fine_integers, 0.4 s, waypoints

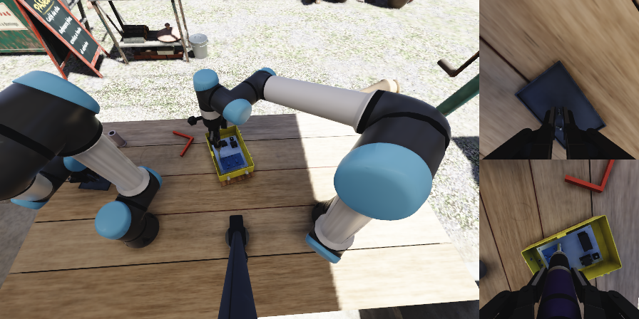R 378 67 225, 0 0 -100, 99 -14 0, 44. L 310 682 47, 1 0 -100, -72 70 0, 10. Camera -94 -4 847, 50 -3 -87, -6 -100 0
37769,6739,22506,-23711,-20561,31,4374,30967,68234,4747,-12172,28903,-33,1001

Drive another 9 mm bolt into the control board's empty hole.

37965,6612,22455,-23724,-20571,12,3475,30979,68329,3456,-12171,28905,-37,1001
